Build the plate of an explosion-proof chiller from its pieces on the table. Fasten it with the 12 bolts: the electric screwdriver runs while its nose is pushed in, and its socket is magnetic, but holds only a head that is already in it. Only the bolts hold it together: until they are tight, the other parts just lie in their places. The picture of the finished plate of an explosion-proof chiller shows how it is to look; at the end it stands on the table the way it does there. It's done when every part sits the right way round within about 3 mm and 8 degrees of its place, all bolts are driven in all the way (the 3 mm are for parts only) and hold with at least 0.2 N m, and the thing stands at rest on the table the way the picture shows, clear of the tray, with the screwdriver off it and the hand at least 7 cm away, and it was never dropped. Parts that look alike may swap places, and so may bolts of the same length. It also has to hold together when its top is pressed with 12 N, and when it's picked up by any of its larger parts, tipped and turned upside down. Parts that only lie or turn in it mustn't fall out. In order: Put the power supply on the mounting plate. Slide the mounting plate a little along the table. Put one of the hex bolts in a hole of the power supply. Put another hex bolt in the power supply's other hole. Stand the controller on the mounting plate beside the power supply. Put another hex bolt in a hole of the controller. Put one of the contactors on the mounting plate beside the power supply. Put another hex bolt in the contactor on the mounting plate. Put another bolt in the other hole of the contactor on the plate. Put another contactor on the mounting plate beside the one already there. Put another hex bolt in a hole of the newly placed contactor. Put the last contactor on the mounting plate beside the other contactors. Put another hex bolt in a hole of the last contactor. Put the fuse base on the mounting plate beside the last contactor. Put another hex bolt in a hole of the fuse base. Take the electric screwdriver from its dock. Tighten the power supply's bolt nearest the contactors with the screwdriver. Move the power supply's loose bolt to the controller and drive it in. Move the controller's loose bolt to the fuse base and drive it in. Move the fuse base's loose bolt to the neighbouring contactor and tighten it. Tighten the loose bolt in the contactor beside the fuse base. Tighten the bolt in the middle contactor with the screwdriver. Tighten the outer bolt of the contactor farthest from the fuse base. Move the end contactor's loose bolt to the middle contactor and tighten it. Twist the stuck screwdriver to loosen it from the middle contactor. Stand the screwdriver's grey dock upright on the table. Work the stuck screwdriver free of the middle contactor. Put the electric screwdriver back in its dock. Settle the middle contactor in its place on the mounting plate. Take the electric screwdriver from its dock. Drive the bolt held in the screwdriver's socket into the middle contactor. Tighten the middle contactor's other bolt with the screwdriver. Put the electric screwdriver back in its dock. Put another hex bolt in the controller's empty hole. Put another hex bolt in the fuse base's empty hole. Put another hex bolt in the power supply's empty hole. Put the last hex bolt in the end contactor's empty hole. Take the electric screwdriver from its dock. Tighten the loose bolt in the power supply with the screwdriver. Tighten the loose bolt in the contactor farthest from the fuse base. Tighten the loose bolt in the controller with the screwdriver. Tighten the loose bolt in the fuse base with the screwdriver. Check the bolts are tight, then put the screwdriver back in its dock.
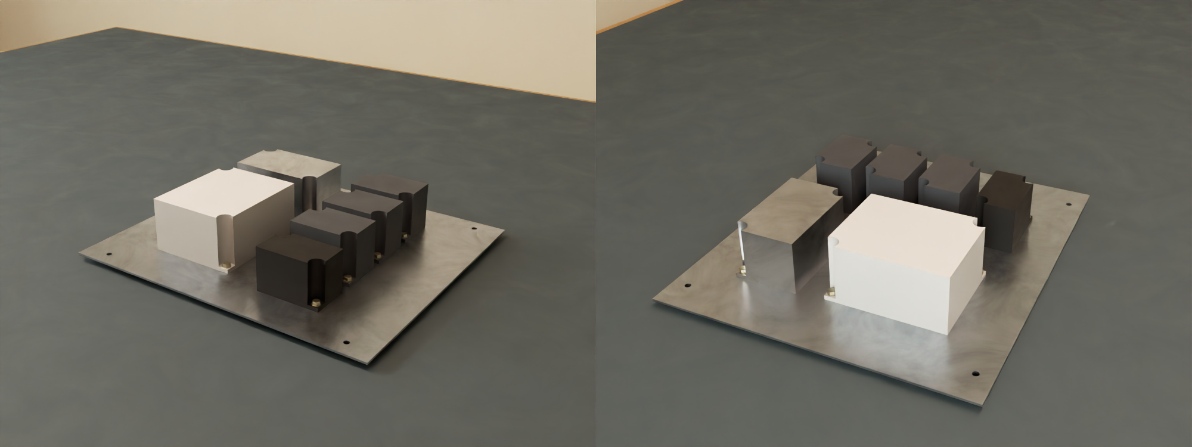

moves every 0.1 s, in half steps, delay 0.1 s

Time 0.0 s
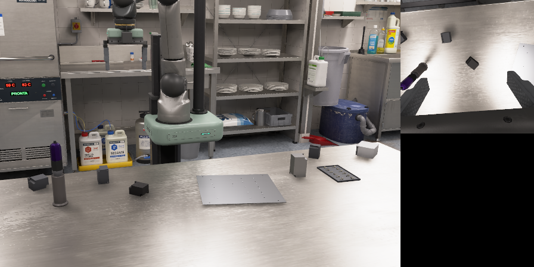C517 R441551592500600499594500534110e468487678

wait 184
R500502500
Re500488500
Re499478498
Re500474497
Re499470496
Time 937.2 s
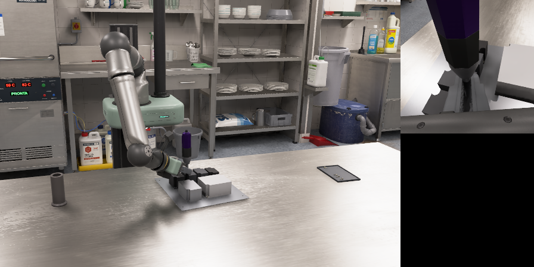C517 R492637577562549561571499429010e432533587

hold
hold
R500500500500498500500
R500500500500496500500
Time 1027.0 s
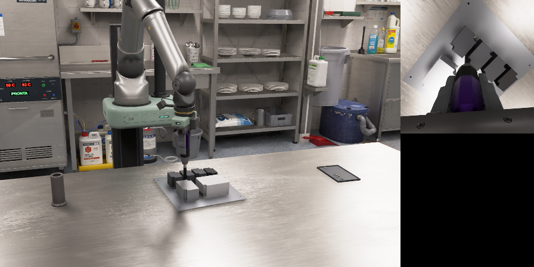C517 R490617578504600504533495594031e446490615

R500508503
R500514503
R498516501
R498516501
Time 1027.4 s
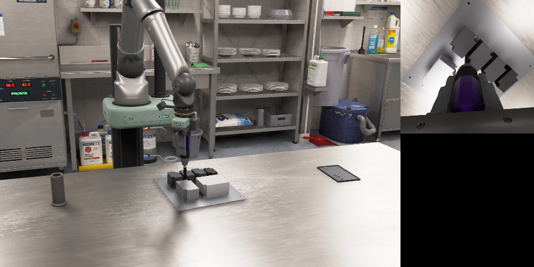C517 R490618578504600504532495594031e446490614

R500520503
R500520500
R500520497500500497500
R499520493504500499500
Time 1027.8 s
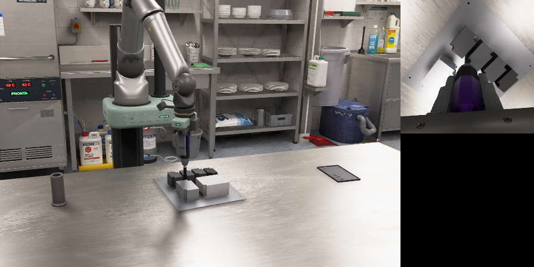C517 R490618578503600505533495594031e446491613

R500520487509500498500
R497520484512502495500
R495520481515502493500
R491520484512500490500
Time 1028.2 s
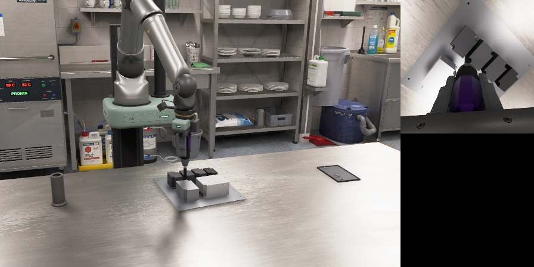C517 R491618576503600509533490594031e446493611

R488520486512502487500
R487520488510502487500
R489520493505502488500
R490520498502502490500
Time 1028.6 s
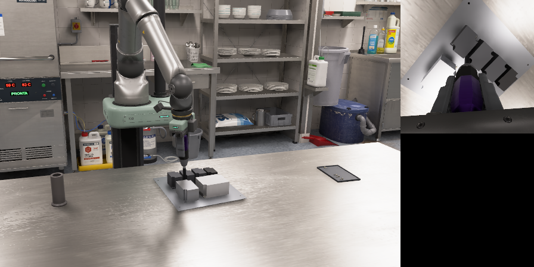C517 R489618576507599510532488594031e442494610

R494520502496502493500
R500520506495502497500
R502520506493500501500
R502520506493500501500
